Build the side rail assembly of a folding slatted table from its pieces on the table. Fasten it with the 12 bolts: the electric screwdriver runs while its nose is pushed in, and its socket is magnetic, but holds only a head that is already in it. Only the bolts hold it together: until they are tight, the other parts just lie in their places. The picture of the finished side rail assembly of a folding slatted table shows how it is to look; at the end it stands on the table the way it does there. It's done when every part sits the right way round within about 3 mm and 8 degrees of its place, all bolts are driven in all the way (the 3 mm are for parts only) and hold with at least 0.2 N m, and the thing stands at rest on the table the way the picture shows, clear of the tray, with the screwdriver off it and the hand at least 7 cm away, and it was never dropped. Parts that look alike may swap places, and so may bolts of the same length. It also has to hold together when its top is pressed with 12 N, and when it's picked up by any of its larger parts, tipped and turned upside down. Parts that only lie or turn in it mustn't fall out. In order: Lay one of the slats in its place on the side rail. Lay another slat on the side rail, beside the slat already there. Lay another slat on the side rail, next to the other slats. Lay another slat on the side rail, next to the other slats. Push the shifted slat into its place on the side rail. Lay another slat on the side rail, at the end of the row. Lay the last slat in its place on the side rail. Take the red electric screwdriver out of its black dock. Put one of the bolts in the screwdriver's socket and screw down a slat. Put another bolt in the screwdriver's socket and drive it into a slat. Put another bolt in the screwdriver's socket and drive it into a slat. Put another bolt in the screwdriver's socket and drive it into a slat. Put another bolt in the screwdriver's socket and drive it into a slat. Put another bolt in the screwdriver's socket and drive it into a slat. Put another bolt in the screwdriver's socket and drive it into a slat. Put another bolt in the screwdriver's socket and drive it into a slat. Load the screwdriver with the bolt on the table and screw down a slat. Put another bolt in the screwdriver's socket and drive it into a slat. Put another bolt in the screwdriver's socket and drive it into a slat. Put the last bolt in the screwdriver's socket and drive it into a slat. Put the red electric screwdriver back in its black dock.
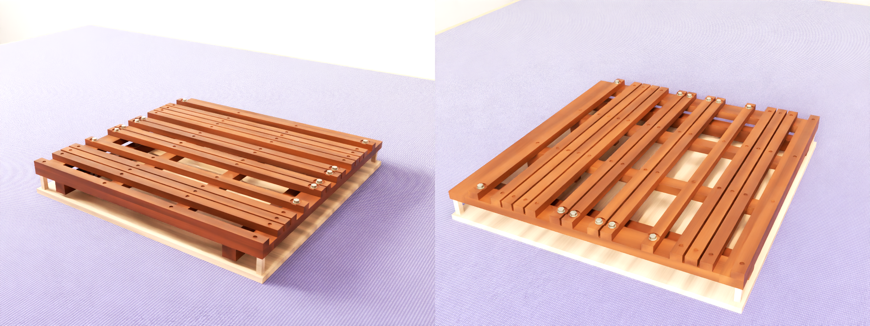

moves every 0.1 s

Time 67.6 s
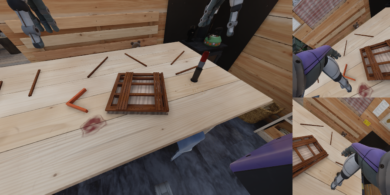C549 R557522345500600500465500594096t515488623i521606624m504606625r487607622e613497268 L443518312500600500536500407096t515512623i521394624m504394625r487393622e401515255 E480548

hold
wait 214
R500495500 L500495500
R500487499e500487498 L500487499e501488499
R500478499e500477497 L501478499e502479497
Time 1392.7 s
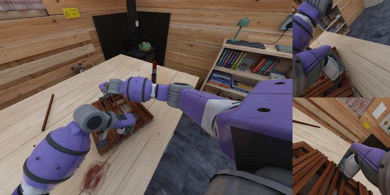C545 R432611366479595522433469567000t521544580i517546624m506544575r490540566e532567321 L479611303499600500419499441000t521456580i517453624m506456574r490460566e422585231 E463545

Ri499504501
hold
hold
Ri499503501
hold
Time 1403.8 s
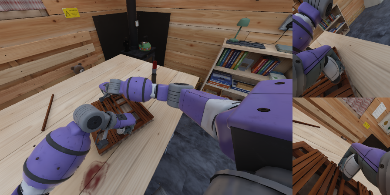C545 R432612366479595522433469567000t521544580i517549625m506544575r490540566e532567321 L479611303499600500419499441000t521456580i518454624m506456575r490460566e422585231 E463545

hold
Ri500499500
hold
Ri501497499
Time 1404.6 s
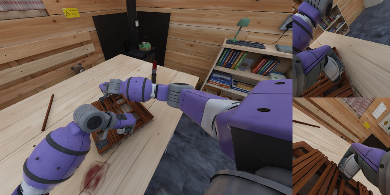C545 R432612366479595522433470567000t521544580i517548625m506544575r490540566e532567321 L479611303499600500419499441000t521456580i518452625m506456574r490460566e422585231 E463545

Ri500499500
Li499500500
hold
hold
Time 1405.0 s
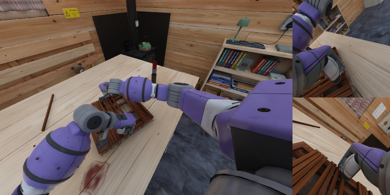C545 R432611366479595522433469567000t521544580i517547624m506544575r490540566e532567321 L479611303499600500419499441000t521456580i517452624m506456574r490460566e422585231 E463545

Ri500501500
hold
Ri500502501
hold
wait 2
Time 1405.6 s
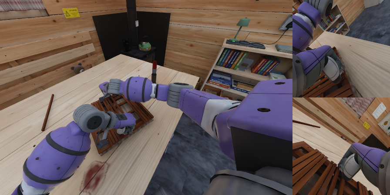C545 R432612366479595522433469567000t521544580i517548625m506544575r490540566e532567321 L479611303499600500419499441000t521456580i517452624m506456574r490460566e422585231 E463545

Ri499501500
Li500499500
hold
hold
Ri499502501
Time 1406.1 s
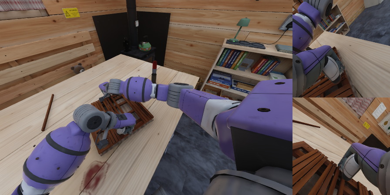C545 R432612366479595522433469567000t521544580i517548624m506544575r490540566e532567321 L479611303499600500419499441000t521456580i518454624m506456574r490460566e422585231 E463545

hold
hold
Ri500499500
hold
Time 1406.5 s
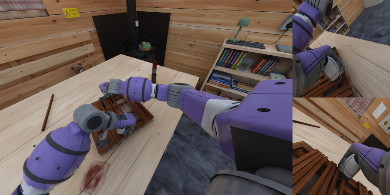C545 R432612366479595522433470567000t521544580i517550625m506544575r490540566e532567321 L479611303499600500419499441000t521456580i518455624m506456575r490460566e422585231 E463545

Ri500498499
Li499497501
hold
Ri500502501
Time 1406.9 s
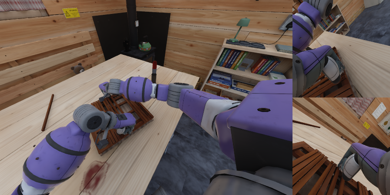C545 R432611366479595522433469567000t521544580i518545623m506544575r490540566e532567321 L479611303499600500419499441000t521456580i518454624m506456575r490460566e422585231 E463545

Ri500502501 Li500498501
hold
Ri499503501 Li500497501
Ri499503501 Li500499500
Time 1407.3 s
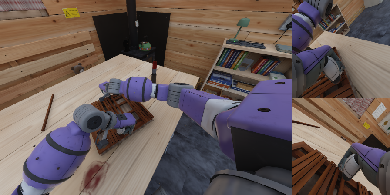C545 R432611366479595522433469567000t521544580i517547624m506544575r490540566e532567321 L479611303499600500419499441000t521456580i518452625m506456574r490460566e422585231 E463545

hold
hold
Ri500499500
Li499497501
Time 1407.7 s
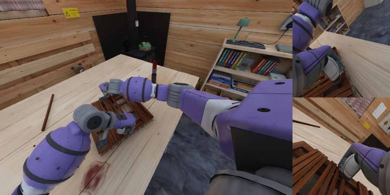C545 R432612366479595522433470567000t521544580i517549625m506544575r490540566e532567321 L479611303499600500419499441000t521456580i518452624m506456574r490460566e422585231 E463545

hold
Li500501500
Li500503499
Li500502500
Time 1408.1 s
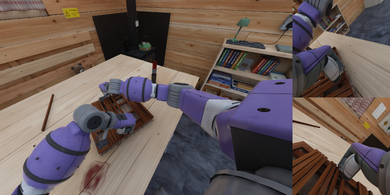C545 R432611366479595522433469567000t521544580i517549625m506544575r490540566e532567321 L479611303499600500419499441000t521456580i517452624m506456574r490460566e422585231 E463545

Li500501500
hold
hold
hold
hold
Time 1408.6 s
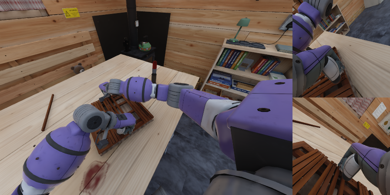C545 R432612366479595522433470567000t521544580i517549625m506544575r490540566e532567321 L479611303499600500419499441000t521456580i517452624m506456574r490460566e422585231 E463545

Ri500499500
hold
hold
Li500499500
Ri500499500
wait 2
